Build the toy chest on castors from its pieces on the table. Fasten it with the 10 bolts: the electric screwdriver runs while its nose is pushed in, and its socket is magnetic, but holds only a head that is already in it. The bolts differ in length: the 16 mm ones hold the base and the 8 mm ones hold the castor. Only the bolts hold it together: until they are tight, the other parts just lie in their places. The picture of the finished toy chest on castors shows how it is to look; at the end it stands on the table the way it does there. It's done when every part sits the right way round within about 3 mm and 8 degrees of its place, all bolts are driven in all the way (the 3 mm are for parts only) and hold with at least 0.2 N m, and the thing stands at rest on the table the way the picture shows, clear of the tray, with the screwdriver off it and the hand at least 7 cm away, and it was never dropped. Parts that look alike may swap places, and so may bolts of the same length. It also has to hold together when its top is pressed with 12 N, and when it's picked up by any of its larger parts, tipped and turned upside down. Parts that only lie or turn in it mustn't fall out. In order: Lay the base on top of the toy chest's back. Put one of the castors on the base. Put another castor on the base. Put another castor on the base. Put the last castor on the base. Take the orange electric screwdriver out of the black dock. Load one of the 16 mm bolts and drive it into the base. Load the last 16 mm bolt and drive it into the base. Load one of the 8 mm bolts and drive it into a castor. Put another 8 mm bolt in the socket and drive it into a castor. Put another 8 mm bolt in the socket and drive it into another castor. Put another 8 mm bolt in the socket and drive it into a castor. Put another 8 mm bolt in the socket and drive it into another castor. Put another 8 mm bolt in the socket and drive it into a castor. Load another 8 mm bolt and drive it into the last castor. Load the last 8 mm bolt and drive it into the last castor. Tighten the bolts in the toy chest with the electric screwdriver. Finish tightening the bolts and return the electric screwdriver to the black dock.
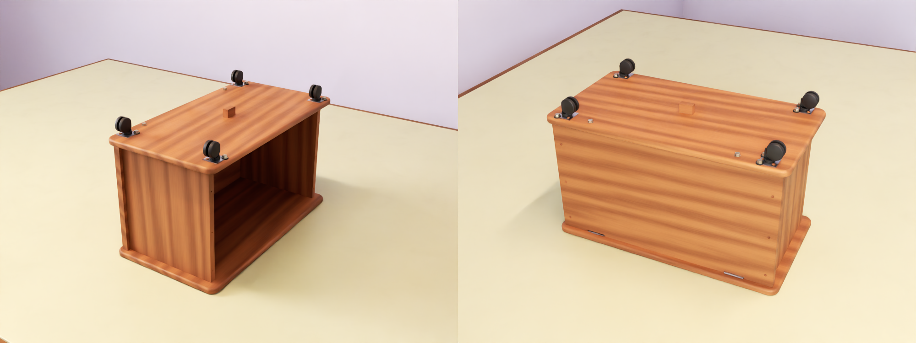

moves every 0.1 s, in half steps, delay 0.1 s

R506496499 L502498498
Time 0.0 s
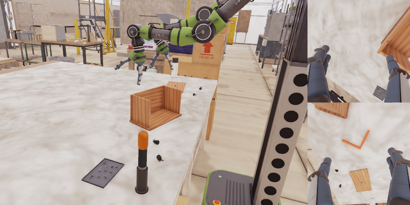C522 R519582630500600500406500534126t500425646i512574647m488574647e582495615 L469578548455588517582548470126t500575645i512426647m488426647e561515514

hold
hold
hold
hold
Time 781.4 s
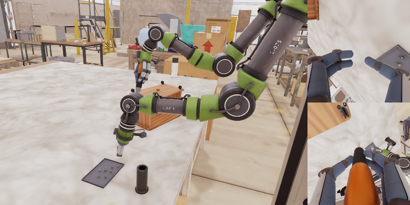C522 R486576508484589457556472422019t500482645i512519646m488517646e586552509 L469629451475579556493556417023t500521629i512481631m488481631e567560408

R494534470495496505500 L484508468412542479500
R499514485 L484510468414546479500
L485510462426556484500
R502498498 L485512450449572490500
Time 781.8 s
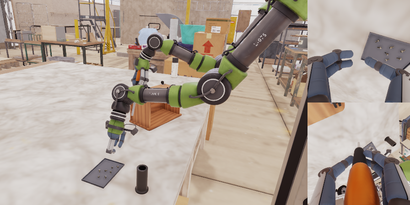C522 R485583503483587454558471424019t500482645i512519646m488517646e587553507 L466632444494599514471512405023t500521629i512481631m488481631e553552418

L488518447475576493500
L493530454493564497500
L496536469502542498500
L499534484504522501500
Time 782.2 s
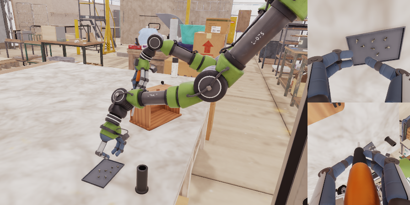C522 R485583503483587454558472424019t500482645i512519646m488517646e588553507 L464635436500600499436499423023t500521629i512481631m488481631e550550419

L501526494
hold
hold
L502498498
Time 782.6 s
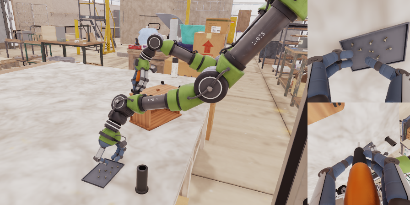C522 R485583503483587454558472424019t500482645i512519646m488517646e588553507 L463640435500600500431500428023t500521629i512481631m488481631e550551417

hold
hold
hold
hold
hold
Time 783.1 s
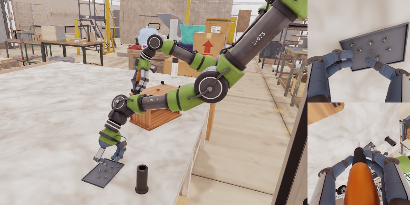C522 R485583503483587454558472424019t500482645i512519646m488517646e588553507 L463640434500600500431500427023t500521629i512481631m488481631e550551417

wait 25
L502500500500498500500t500495500i500505500m500505500
L504504501500490500500
L504508501500484500500t500495500i500505500m500505500
L506510499500478500500t500499499i500501499m500501499
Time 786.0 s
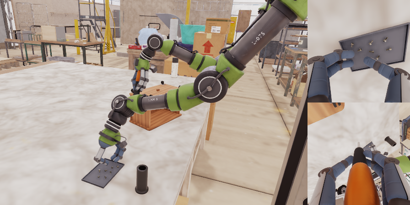C522 R485583503483587454558472424019t500482645i512519646m488517646e588553507 L463640435500600500432501426016t500518629i512484631m488484631e549550418

L506510499500478500500t500497499i500503499m500503499
L506510499500482500500t500495497i500504498m500504498
L504510501
L502510498i500503499m500503499
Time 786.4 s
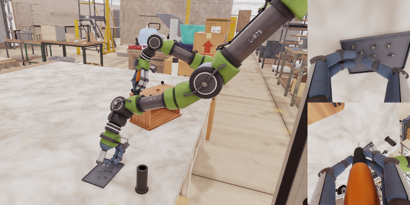C522 R485583503483587454558472424019t500482645i512519646m488517646e588553507 L464643435500600500442501419009t500514628i512487630m488487630e546548419

L504508499t500502503i500498502m500498502
L502506498i500498502m500498502
L504506499m500498501
hold
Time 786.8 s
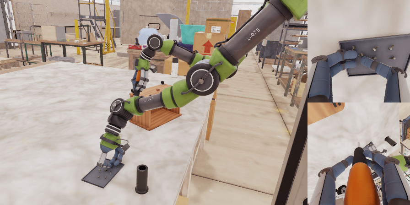C522 R485583503483587454558472424019t500482645i512519646m488517646e588553507 L464645434501600500443501418008t500513629i512488630m488488631e544546420

L504496499
hold
Lt500502501
hold
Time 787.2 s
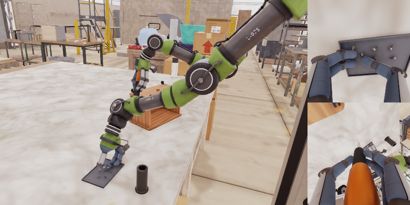C522 R485583503483587454558472424019t500482645i512519646m488517646e588553507 L464645435500600500443500418009t500513629i512487631m488487631e543545420

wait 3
Lt500499500i500501500m500501500
Lt500497498i500502499m500502499
L504500499t500496497i500503498m500503498
Lt500495497i500504498m500504498
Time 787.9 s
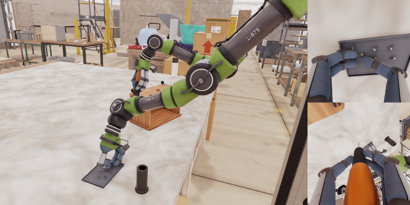C522 R485583503483587454558472424019t500482645i512519646m488517646e588553507 L464645434501600500443501418007t500513629i512489630m488488630e544546420

hold
L502498500
Lt500498500i500502500m500502500
hold
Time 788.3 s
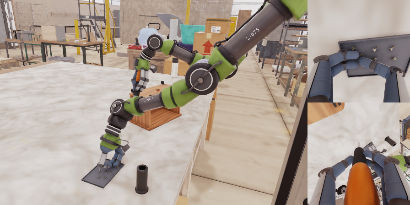C522 R485583503483587454558472424019t500482645i512519646m488517646e588553507 L464645434500600500443501418000t500509626i512492629m488492629e543545420

L504498499t500500501
L504500499t500499500i500502500m500502500
Lt500498500
hold
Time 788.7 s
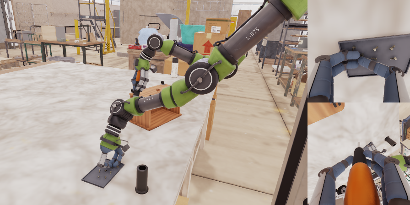C522 R485583503483587454558472424019t500482645i512519646m488517646e588553507 L464645435500600500443501418000t500507627i512494629m488493629e543545421

Lt500498500i500502500m500502500
hold
L502498498t500498500m500502500
Li500502499
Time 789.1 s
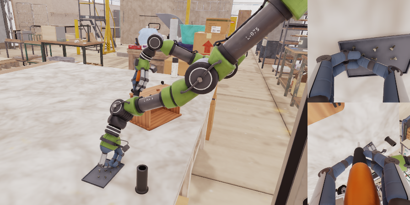C522 R485583503483587454558472424019t500482645i512519646m488517646e588553507 L464645435500600501443501418000t500506627i512495629m488495628e543545421

Lm500502500
Lt500498500
L504496501
Lt500498499i500502499
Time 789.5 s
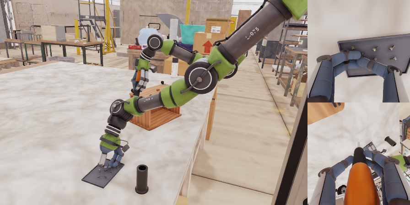C522 R485583503483587454558472424019t500482645i512519646m488517646e588553507 L464645434500600500443501418000t500505627i512495629m488495629e543545421

L504498501t500498499i500503499m500502499
hold
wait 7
L504496499m500502500
L504490499t500499500i500502500
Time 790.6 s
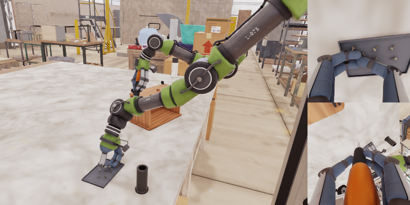C522 R485583503483587454558472424019t500482645i512519646m488517646e588553507 L464645435500600500443501418000t500504627i512496629m488496629e542545421

L504482499
L504474501
L504472501t500498499
L504470503
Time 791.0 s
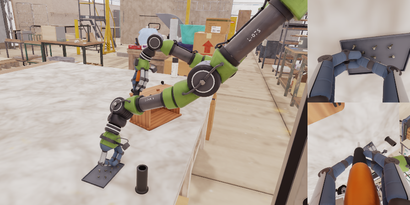C522 R485583503483587454558472424019t500482645i512519646m488517646e588553507 L464643435500600500443501418000t500505628i512496630m488496630e545547420

L504474501
L504480501
hold
hold
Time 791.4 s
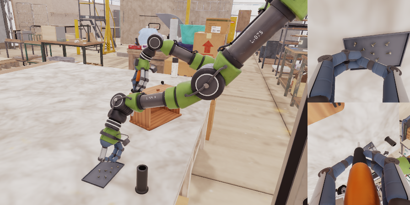C522 R485583503483587454558472424019t500482645i512519646m488517646e588553507 L464639435500600500443501418000t500505628i512496630m488496630e548549419

hold
hold
hold
hold
L502498500
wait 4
L502490498t500500499i500500499m500499500
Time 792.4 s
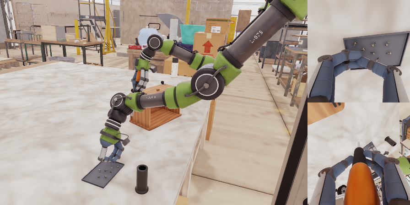C522 R485583503483587454558472424019t500482645i512519646m488517646e588553507 L464639435501600500443501418000t500505628i512496630m488496630e548549419

L502480498t500501501i500499500
L502472498t500510502i500490501m500490501
L502468498t500512501i500485501m500490500
L502474500t500513501m500487501
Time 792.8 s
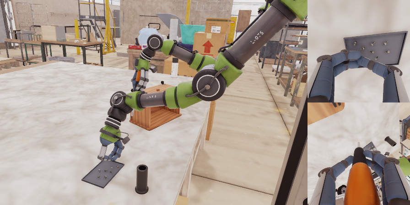C522 R485583503483587454558472424019t500482645i512519646m488517646e588553507 L464637435500600500443501418000t500508629i512494630m488493630e549550418

L502484500i500492500
hold
Lt500502500
Li500499500
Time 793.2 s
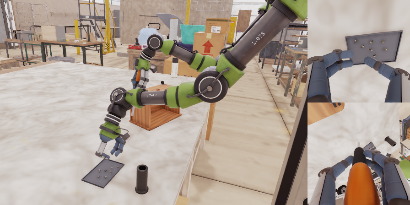C522 R485583503483587454558472424019t500482645i512519646m488517646e588553507 L464634435500600500443501418022t500520630i512481631m488481631e550551418

hold
hold
hold
hold
hold
hold
hold
hold
hold
hold
hold
hold
hold
hold
hold
hold
hold
hold
hold
Rt500520491
hold
hold
Ri500483493
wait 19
R498494498 L501496496500494500500
R490492490 L500492488500486500500
R470484478 L501490486500482502500
R444476461
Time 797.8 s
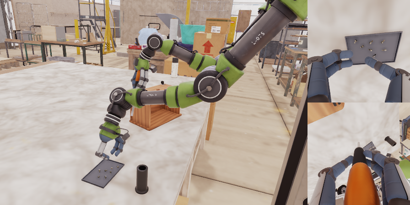C522 R484582502483587454558472424019t500481645i512519646m488517646e587553506 L464633434501600500446501416023t500521630i512480631m488480631e550550418

R426470449 L503496494500494500500
R417464443
R426468449
R444474463
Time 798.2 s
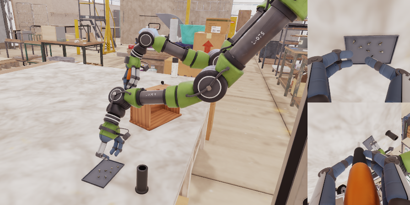C522 R473579495483587454558471424019t500481645i512519646m488517646e577546504 L464633433500600500451500413023t500521630i512480631m488480631e549550418

R467482479
R487488491
hold
hold
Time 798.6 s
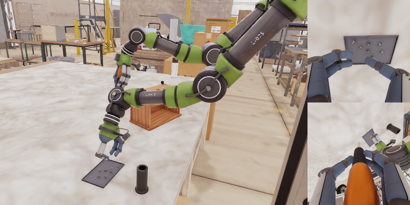C522 R464576490483587454558471424019t500482645i512519646m488517646e569540502 L464633433500600500451501413023t500521630i512480631m488480631e549550417

L502498500
hold
hold
hold
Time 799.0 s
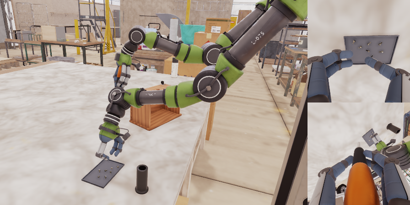C522 R464575490483587454558472424019t500482645i512519646m488517646e569540502 L464633433500600500451501413023t500521630i512480631m488480631e549550418

R504500501 L502500500
R504512501e496510501 L502512500e495512503
R504526501e496526501 L502526500e496528501
R502536500e494538501 L504538501e496540501
